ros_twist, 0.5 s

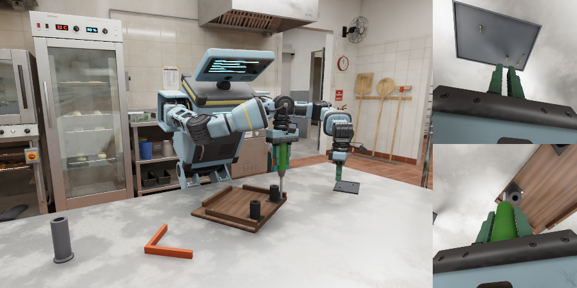R 569 -1 167, 2 0 -100, -10 -99 -1, 33. L 561 330 48, 0 0 -100, 53 -85 0, 10. Base. Camera 1323 -665 421, -87 45 -19, 46 89 -1

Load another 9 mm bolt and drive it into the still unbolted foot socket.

right_twist: {linear: {x: 0.000, y: 0.000, z: 0.001}, angular: {x: 0.00, y: 0.00, z: 0.00}}
right_gripper: {position: 0.024}
left_twist: {linear: {x: 0.002, y: 0.000, z: -0.015}, angular: {x: 0.00, y: 0.00, z: 0.00}}
left_gripper: {position: 0.010}
cmd_vel: {linear: {x: 0.000, y: 0.000}, angular: {z: 0.000}}
